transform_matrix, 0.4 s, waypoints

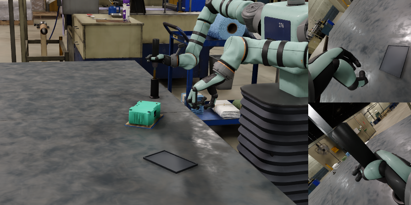R 453 -524 191, 91 42 -1, 42 -91 -3, 0, tips 14 59 90, 18 35 101, 4 29 101. L 491 300 193, 0 0 -100, -100 0 0, 5, tips 14 -27 91, 15 -52 91, 5 -37 63. Base. Camera 944 1467 566, -25 -93 -27, -97 25 3
right matrix: 0.026 0.424 0.905 0.453 -0.024 -0.905 0.424 -0.524 0.999 -0.032 -0.013 0.191; gripper: 0.000; thumb: 0.014 0.059 0.090; index: 0.018 0.035 0.101; middle: 0.004 0.029 0.101
left matrix: -0.001 -1.000 -0.004 0.491 -1.000 0.001 -0.004 0.300 0.004 0.004 -1.000 0.193; gripper: 0.005; thumb: 0.014 -0.027 0.091; index: 0.015 -0.052 0.091; middle: 0.005 -0.037 0.063
base: 0.000 0.000 0.000

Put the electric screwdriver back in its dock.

right matrix: 0.031 0.421 0.906 0.454 -0.021 -0.906 0.422 -0.523 0.999 -0.033 -0.020 0.143; thumb: 0.016 0.069 0.082; index: 0.015 0.027 0.097; middle: 0.004 0.028 0.100
left matrix: -0.001 -1.000 -0.005 0.491 -1.000 0.001 -0.004 0.300 0.004 0.005 -1.000 0.193; thumb: 0.014 -0.027 0.090; index: 0.015 -0.052 0.092
